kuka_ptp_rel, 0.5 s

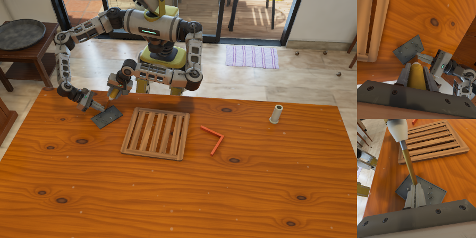R joints 73 48 -92 79 -46 66 -92, 458 -146 67, -20 74 -64, 97 26 0, 1. L joints 79 20 -75 100 -100 72 -82, 439 -71 177, 14 -49 -86, 31 -81 50, 31. Torso joints 356. Base. Camera 1267 555 1171, -61 -21 -77, -32 95 0

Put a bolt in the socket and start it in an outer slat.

R: PTP_REL {A1 -0.02, A2 -0.04, A3 -0.05, A4 -0.04, A5 -0.12, A6 -0.06, A7 0.01}
R: GRIP(11.1)
L: GRIP(21.3)
